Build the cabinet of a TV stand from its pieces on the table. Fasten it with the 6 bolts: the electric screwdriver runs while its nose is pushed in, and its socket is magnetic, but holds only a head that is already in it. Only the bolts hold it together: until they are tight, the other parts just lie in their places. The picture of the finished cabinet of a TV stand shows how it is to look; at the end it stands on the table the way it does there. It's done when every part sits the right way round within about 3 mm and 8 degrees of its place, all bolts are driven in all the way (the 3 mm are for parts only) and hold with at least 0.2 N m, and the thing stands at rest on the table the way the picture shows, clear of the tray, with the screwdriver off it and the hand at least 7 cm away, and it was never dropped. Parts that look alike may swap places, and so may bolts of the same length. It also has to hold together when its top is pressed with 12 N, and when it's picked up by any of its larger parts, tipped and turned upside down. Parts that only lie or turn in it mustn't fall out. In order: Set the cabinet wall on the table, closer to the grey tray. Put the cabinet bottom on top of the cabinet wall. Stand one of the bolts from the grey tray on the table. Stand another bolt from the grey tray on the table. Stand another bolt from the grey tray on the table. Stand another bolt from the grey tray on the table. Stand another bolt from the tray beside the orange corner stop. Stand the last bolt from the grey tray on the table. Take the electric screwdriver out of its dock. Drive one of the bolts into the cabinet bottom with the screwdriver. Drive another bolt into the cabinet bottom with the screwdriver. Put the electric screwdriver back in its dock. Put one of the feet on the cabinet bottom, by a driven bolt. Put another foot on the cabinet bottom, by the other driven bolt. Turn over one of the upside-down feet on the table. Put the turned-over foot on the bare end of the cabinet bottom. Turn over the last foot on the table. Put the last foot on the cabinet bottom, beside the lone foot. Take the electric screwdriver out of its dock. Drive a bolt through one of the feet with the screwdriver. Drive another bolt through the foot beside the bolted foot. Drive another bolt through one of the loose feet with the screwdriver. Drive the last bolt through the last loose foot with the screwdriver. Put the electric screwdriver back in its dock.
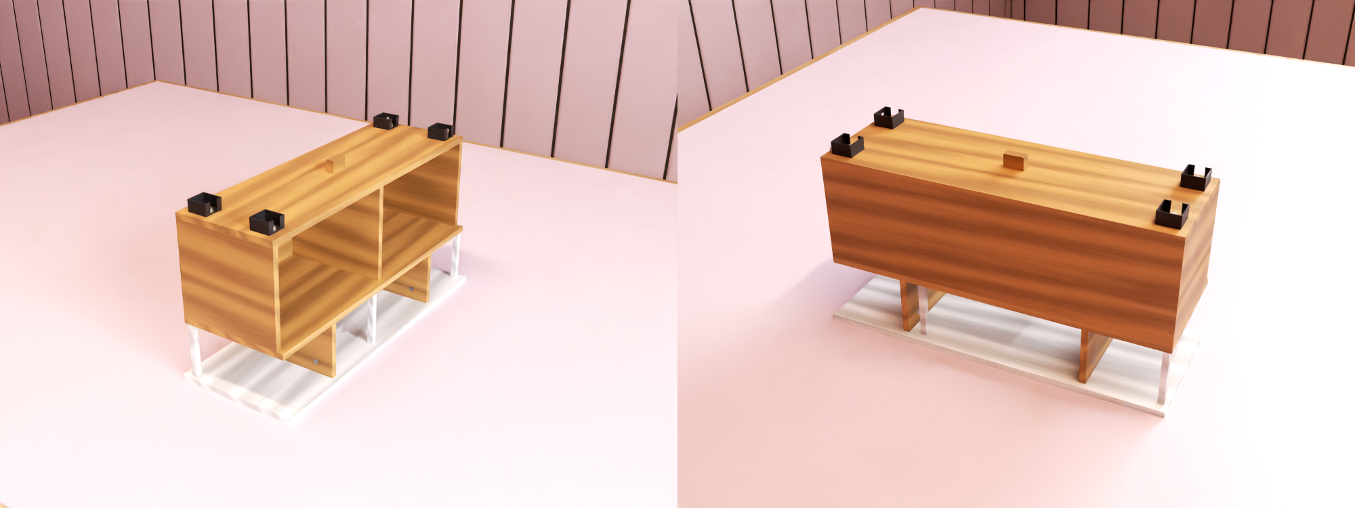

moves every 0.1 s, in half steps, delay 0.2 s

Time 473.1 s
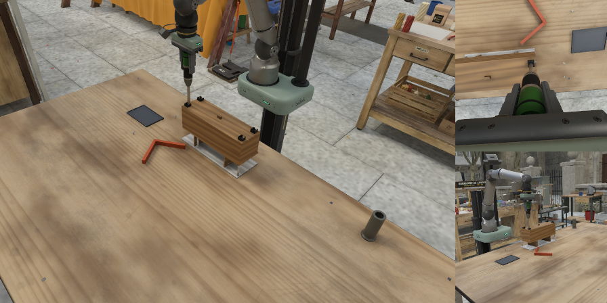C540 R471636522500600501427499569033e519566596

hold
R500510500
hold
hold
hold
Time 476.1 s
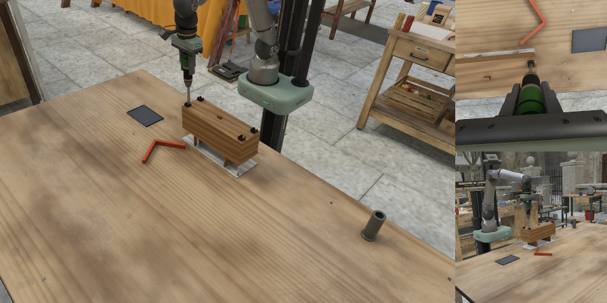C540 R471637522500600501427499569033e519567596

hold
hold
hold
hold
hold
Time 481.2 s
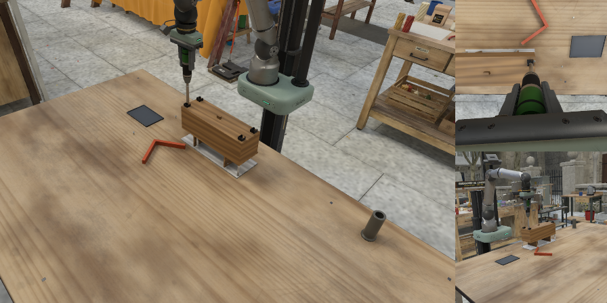C540 R470633522499600499422500562033e520566597

R471520546500504500500
R465540556500504500500
R467558558
R469570558500504500500
R467578556
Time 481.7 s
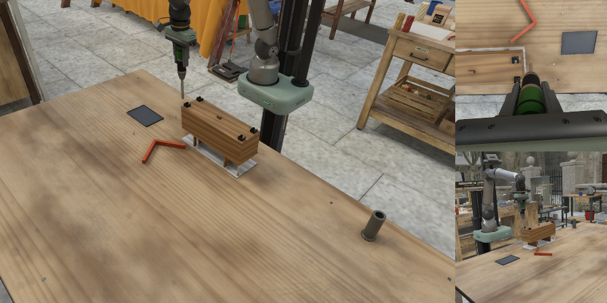C540 R463637533499600499424500565033e521564602

R466580554500504500500
R468576552
R473570546502502500500
R481560536502502500500
R484550526500502500500
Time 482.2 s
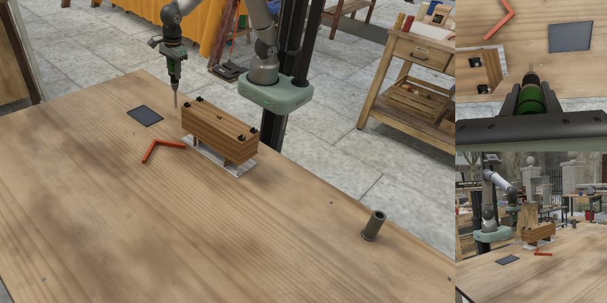C540 R455656547499600499426500567033e516565605

R489534517
R495520509
R499508504
hold
R500498500
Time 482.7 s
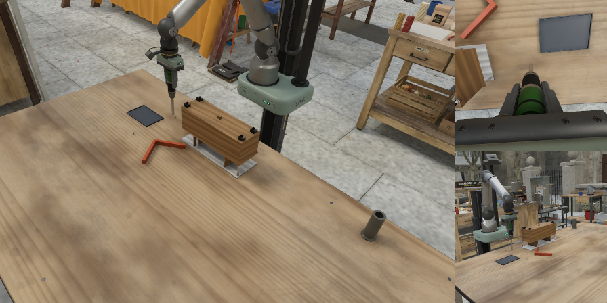C540 R450671555499600499427500568033e511568605

hold
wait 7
R505500505
R513502510
R515504510
R509502505
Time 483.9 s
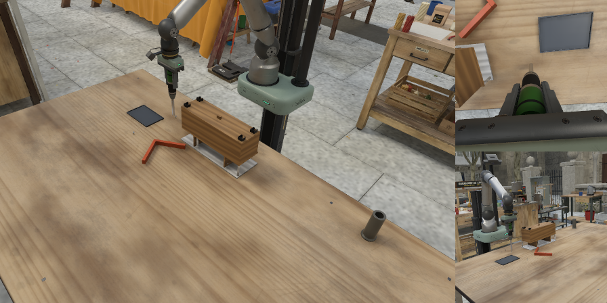C540 R451672556499600499427500568033e511568605

hold
hold
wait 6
R500500500
R500500498502500500500
hold
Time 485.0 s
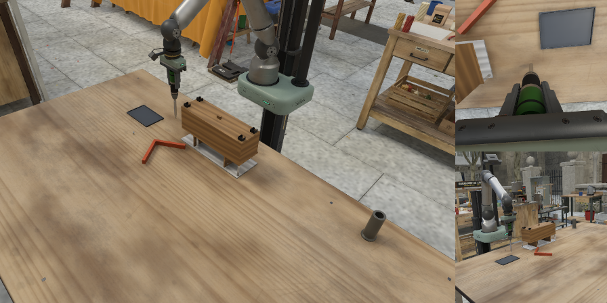C540 R453672557499600499427500568033e512567606

hold
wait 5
R500500500
R500504500
R500508500
hold
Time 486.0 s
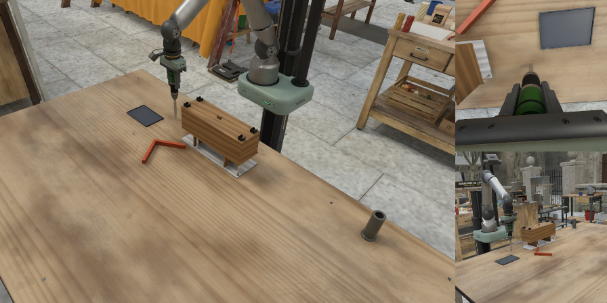C540 R453673557499600500427499568033e512567605

hold
hold
hold
hold
hold
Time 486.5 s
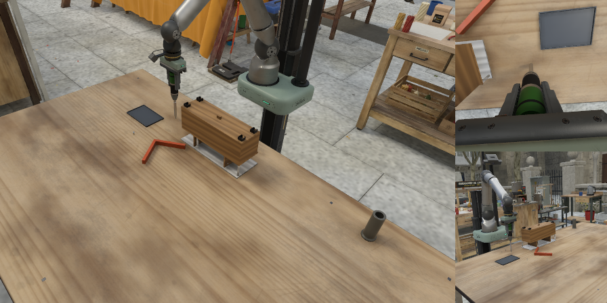C540 R453674557499600500427499568033e512567605

R500500500
hold
hold
hold
hold
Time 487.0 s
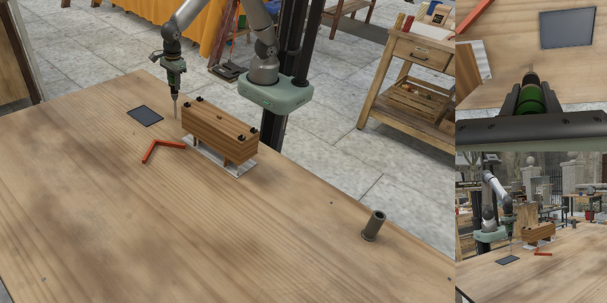C540 R453674557499600500427499568033e512567605

hold
hold
hold
hold
hold
hold
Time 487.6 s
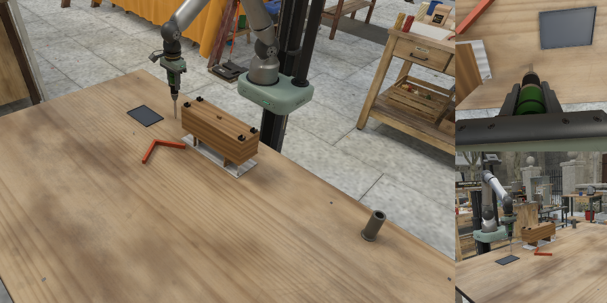C540 R453674557499600500427499568033e512567605

hold
hold
hold
hold
hold
